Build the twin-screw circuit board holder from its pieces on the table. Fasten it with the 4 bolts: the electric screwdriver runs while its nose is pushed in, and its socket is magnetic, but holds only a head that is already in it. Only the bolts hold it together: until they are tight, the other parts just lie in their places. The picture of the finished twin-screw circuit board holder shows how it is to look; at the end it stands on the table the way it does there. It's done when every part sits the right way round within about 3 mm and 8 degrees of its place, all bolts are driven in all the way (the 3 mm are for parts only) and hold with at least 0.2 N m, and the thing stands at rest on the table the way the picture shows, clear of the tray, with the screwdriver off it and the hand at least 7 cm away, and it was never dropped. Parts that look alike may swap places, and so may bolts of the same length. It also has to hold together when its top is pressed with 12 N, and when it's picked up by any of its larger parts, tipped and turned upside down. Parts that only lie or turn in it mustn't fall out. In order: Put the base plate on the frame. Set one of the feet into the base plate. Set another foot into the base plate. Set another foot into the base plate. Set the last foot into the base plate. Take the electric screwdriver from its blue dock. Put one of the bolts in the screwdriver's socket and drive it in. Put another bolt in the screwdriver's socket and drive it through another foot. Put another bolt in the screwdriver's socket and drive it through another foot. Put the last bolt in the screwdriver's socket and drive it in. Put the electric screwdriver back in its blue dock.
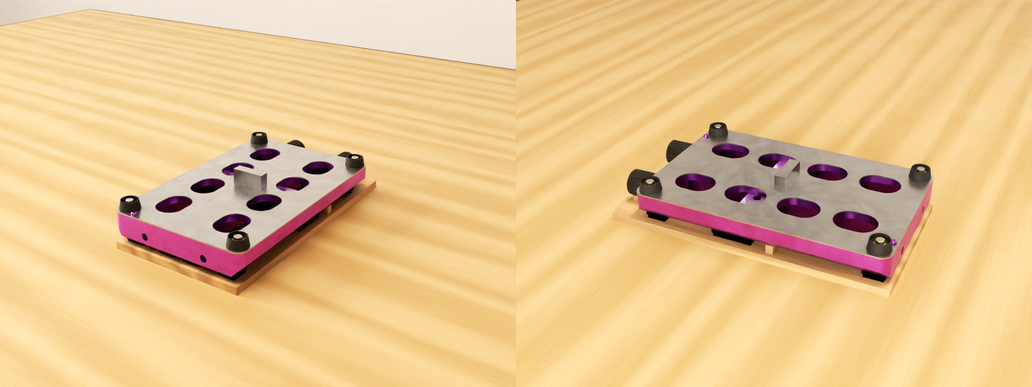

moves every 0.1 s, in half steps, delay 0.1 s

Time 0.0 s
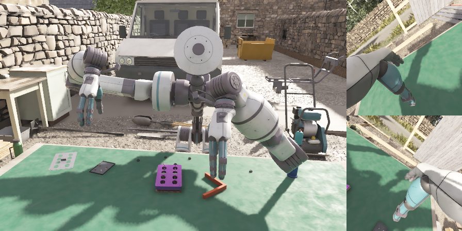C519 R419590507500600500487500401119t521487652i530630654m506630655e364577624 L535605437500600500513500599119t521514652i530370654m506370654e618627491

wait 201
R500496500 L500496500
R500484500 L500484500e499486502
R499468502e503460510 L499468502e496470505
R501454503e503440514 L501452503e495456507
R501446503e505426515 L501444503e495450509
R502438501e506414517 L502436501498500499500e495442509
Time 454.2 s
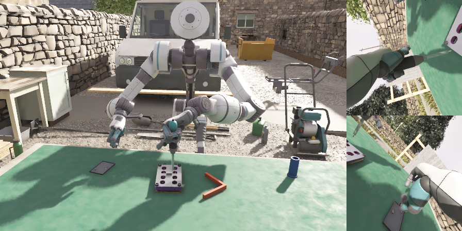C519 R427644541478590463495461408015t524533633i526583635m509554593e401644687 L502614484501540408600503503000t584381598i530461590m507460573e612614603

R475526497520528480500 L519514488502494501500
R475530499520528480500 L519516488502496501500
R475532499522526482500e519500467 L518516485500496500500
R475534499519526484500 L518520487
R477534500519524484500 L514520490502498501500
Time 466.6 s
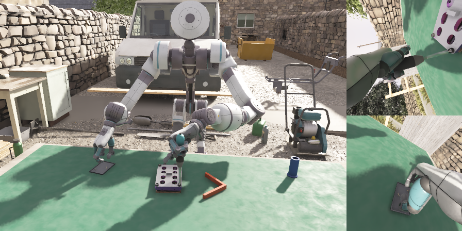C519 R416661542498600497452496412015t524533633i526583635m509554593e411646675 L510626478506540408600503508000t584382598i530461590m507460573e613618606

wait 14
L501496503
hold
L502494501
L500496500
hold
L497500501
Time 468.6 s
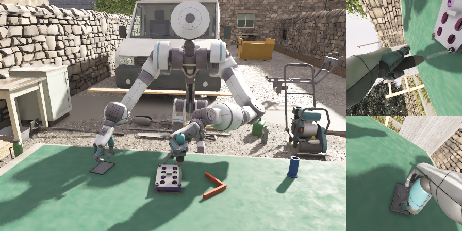C519 R416661542498600497452496412015t524533633i526583635m509554593e411646675 L510625478506540408600503508000t584382598i530461590m507460573e613618606

L499500502
L499502502
hold
hold
L499500502
L501500503
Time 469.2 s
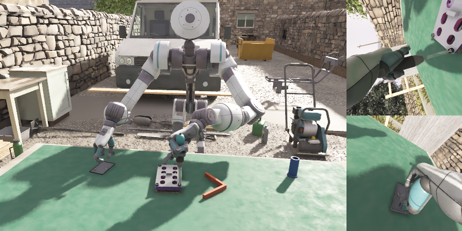C519 R416661542498600497452496412015t524533633i526583635m509554593e411646675 L510626478506540408600503508000t584382598i530461590m507460573e613618606

L501502503
hold
L502502501
L500502500
hold
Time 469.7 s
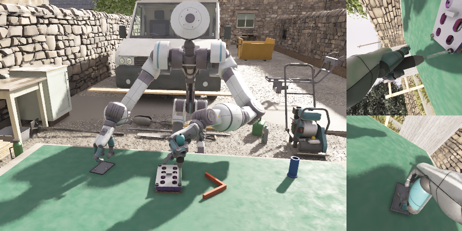C519 R416661542498600497452496412015t524533633i526583635m509554593e411646675 L510626478506540408600503508000t584382598i530461590m507460573e613619606

L499502502
hold
L502502501
L500500500
L500502500
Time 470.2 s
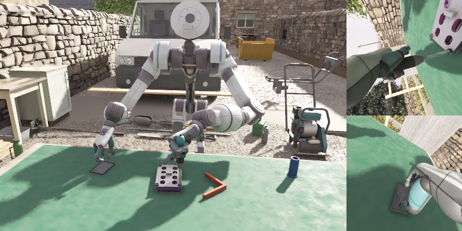C519 R416661542498600497452497412015t524533633i526583635m509554593e411646675 L510627478506540408600503508000t584382598i530461590m507460573e613619606

L499502502
L502504501
hold
L500498500
hold
hold
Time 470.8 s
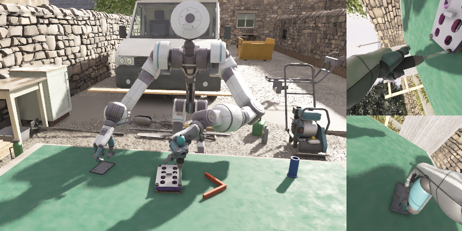C519 R416661543498600497452496412015t524533633i526583635m509554593e411646675 L510628478506540409600503508000t584382598i530461590m507460573e613619606

hold
hold
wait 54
L499502502
L499506502
L499510502
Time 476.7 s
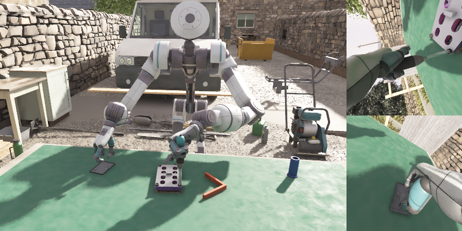C519 R416661542498600497452496412015t524533633i526583635m509554593e411646675 L510628478506540408600503508000t584382598i530461590m507460573e613619606

L500512500
L501512498
hold
hold
L501510498
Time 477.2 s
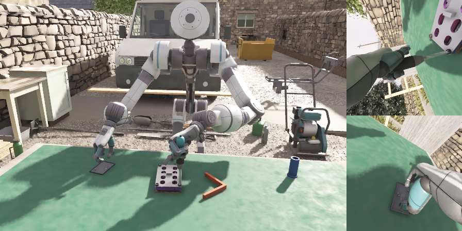C519 R416661543498600497452496412015t524533633i526583635m509554593e411646675 L510628478506540409600503508000t584382598i530461590m507460573e613619606

hold
L501510498
hold
L501510498
hold
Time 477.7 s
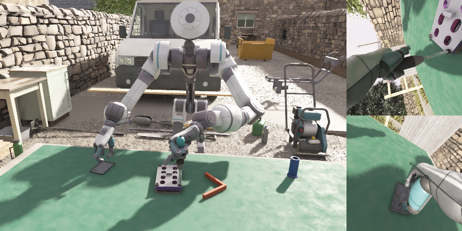C519 R416661543498600497452496412015t524533633i526583635m509554593e411646675 L510629478506541409600503508000t584382598i530461590m507460573e613619606

hold
L500510500
hold
hold
hold
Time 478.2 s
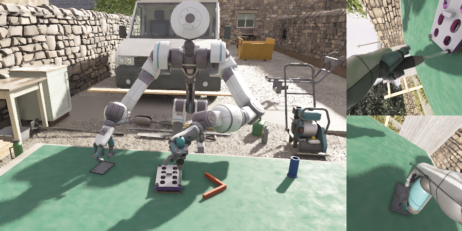C519 R416661543498600497452496412015t524533633i526583635m509554593e411646675 L510629478506541409600503508000t584381598i530461590m507460573e613619606

hold
L500510500
L500510500498498499500
hold
L500510500
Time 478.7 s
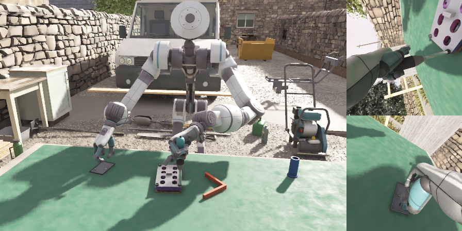C519 R416661543498600497452496412015t524533633i526583635m509554593e411646675 L510629478506541409600503508000t584381598i530461590m507460573e612619606

hold
hold
L501510498
hold
L500512500
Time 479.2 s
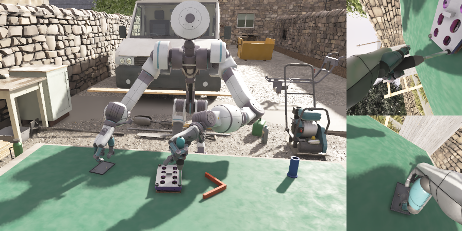C519 R416661543498600497452496412015t524533633i526583635m509554593e411646675 L510629478507541409600503509000t584381598i530461590m507460573e612619606

hold
L500510500
hold
L500510500
hold
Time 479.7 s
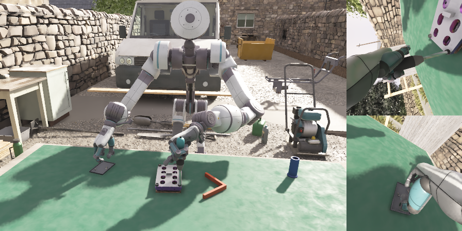C519 R416661543498600497452496412015t524533633i526583635m509554593e411646675 L510629478507541409600503509000t584381598i530461590m507460573e612620606

L500512500
hold
hold
hold
hold
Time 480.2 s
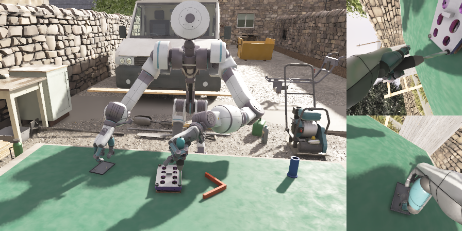C519 R416661543498600497452496412015t524533633i526583635m509554593e411646675 L510630478507541409600503509000t584381598i530461590m507460573e612620607

hold
hold
L501512498
hold
hold
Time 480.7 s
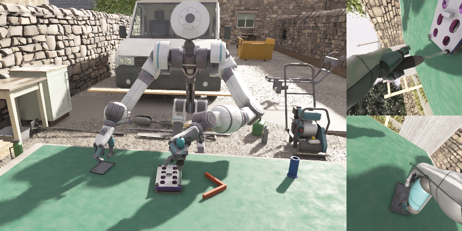C519 R416661543498600497452496412015t524533633i526583635m509554593e411646675 L510630478507541409600503509000t584381598i530461590m507460573e612620607

hold
hold
hold
hold
L500510500
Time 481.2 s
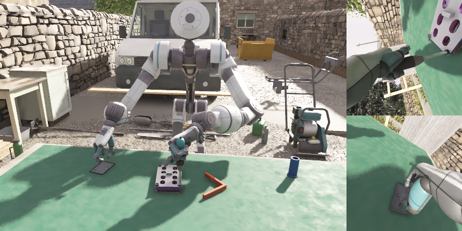C519 R416661543498600497452496412015t524533633i526583635m509554593e411646675 L510630478507541409600503509000t584381597i530462589m507460572e612620607

L500512500
hold
hold
hold
hold
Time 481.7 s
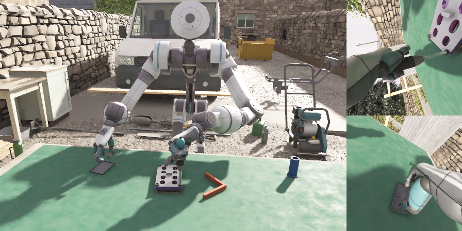C519 R416661543498600497452496412015t524533633i526583635m509554593e411646675 L510630478507541409600503509000t584381597i530461589m507460572e612620607

hold
hold
hold
hold
hold
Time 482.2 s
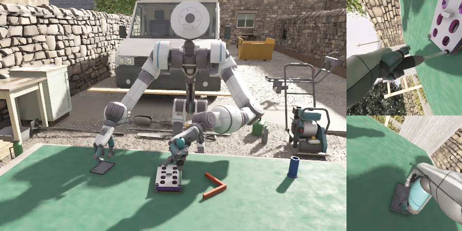C519 R416661543498600497452496412015t524533633i526583635m509554593e411646675 L510630478507541409600503509000t584381597i530461589m507460572e612620607

hold
hold
hold
Le506496500
hold
L501510498
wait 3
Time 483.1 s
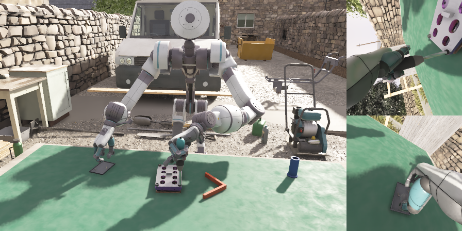C519 R416661543498600497452496412015t524533633i526583635m509554593e411646675 L510630478507541409600503509000t584381597i530461589m507460572e613618606

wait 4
L500508500
L499504502
L499500502
L499496502
L501492503
L501486503
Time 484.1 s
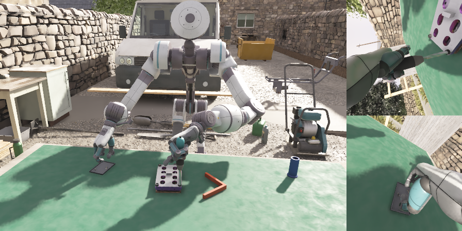C519 R416661543498600497452496412015t524533633i526583635m509554593e411646675 L510629478507541409600503509000t584381597i530461589m507460572e613618606

L499480502
L499472502
L499474502
L501484503
L500490500
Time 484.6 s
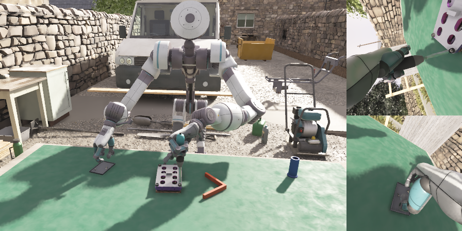C519 R416661543498600497452496412015t524533633i526583635m509554593e411646675 L510625478507539408600503509000t584382597i530461589m507460573e614617606

L500494500
hold
hold
L501498503
hold
hold
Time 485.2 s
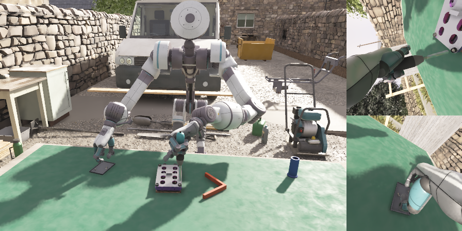C519 R416661542498600497452496412015t524533633i526583635m509554593e411646675 L510624478507540408600503509000t584382597i530461589m507460573e614617605

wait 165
R500500500t500501500i500499500
R503508499500502500500t500505500i501495500
R503518497500504500500
R503530497500508500500i501495500
R502536494500510500500i500496500
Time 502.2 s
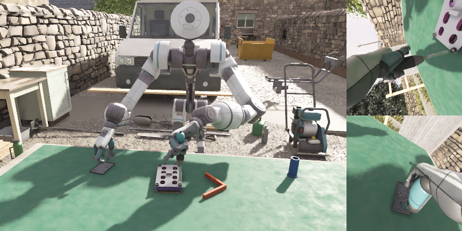C519 R416664542498600497450497413009t524537633i526579635m509554593e412647675 L510624478507540408600503509000t584382597i530461589m507460573e614617605

R501534496500510500500t500501500
R501526498498508499500t500502500
R500516500t500503500
R500512500500502500500t500501499i501497499m500500499
Rt500504498i501494498m500500496
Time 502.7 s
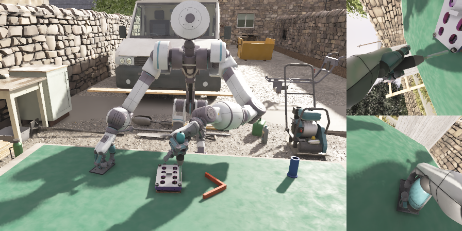C519 R417670541499600497445497417004t524540633i527576635m509554593e415650675 L510624478507540408600503509000t584382597i530461589m507460573e614617605

Rt500506497i501492497
Rt499500501i499502501m500500502
Rt500498502i499505502m500500503
hold
Rm500500501
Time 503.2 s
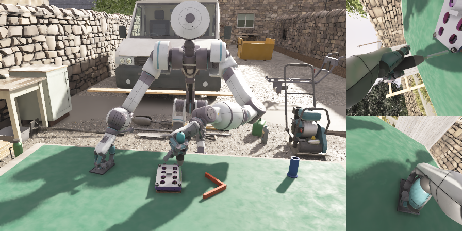C519 R417671541499600497445497417002t524542633i527574635m509554592e415650675 L510624478507540408600503509000t584382597i530461589m507460573e614617605

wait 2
R501500503
R501504503
R501506503
hold
R500504500
hold
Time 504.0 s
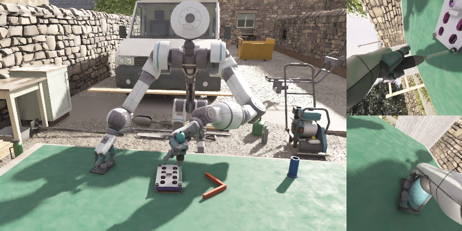C519 R417672542499600497445497417003t524541633i527575635m509554593e416650675 L510624478507540408600503509000t584382597i530461589m507460573e614617605

R500504500
R499504502
R499506502
R500504500
R500500500
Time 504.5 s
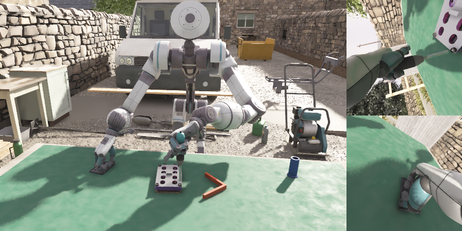C519 R417673542499600497445497417003t525541633i527575635m509554593e416650676 L510624478507540408600503509000t584382597i530461589m507460573e614617605

hold
hold
Rt499500500
hold
hold
hold
hold
hold
hold
hold
Rt501500500
Ri500501501
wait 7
Rt500501500i500499500
R500500500t499505500i500495500
Rt500505500
Rt500504500i501495500
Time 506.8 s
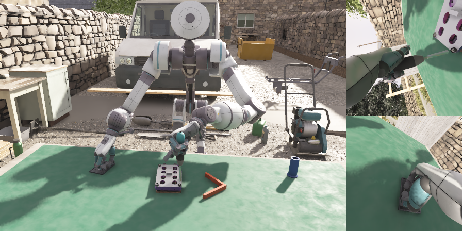C519 R417673542499600497445497417000t524544633i527572635m509554593e416650676 L510624478507540408600503509000t584382597i530461589m507460573e614617605

Rt500503500i501495500
Rt500503500i501495500
Rt500503500
Rt500504500i500498500
Rt500501499i500498499m500500499
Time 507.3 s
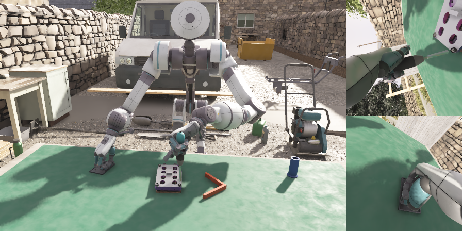C519 R417673542499600497445497417000t524548633i528566635m509554593e416650676 L510624478507540408600503509000t584382597i530461589m507460573e614617605

R500502500t500503498i500496498m500500496
hold
Rm500500496
Rm500500496
Rm500500496
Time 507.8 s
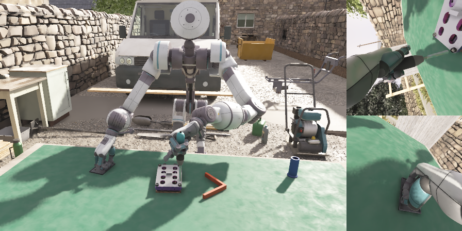C519 R417673541499600497445497417000t524549633i528565635m509554588e416650676 L510624478507540408600503509000t584382597i530461589m507460573e614617605

Rm500500496
Rm500500497e539524498
Rm500501497
hold
hold
